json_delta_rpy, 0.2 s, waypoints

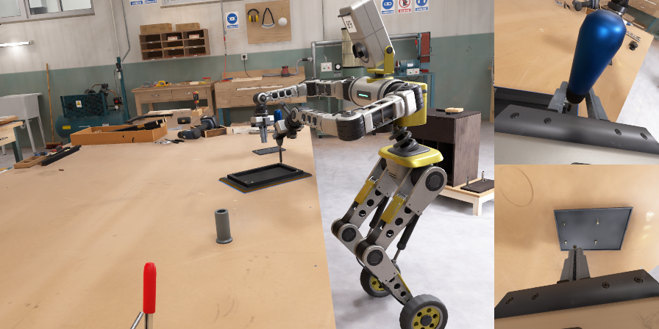R 424 -451 64, 2 14 -99, -93 -35 -7, 2. L 436 -129 149, 20 -83 -52, -97 -23 0, 34. Base. Camera 937 1622 521, -19 -95 -26, -97 22 -8

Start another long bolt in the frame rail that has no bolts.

{"right": {"position": {"x": 10.9, "y": 37.8, "z": 1.9}, "rotation": {"roll": 7.9, "pitch": -5.5, "yaw": 15.4}, "grip": 0.04}, "left": {"position": {"x": 0.0, "y": 0.0, "z": -0.6}, "rotation": {"roll": 0.1, "pitch": -0.1, "yaw": 0.0}, "grip": 0.22}, "base": {"forward": 0.0, "left": -0.1, "turn_left": 0.0}}
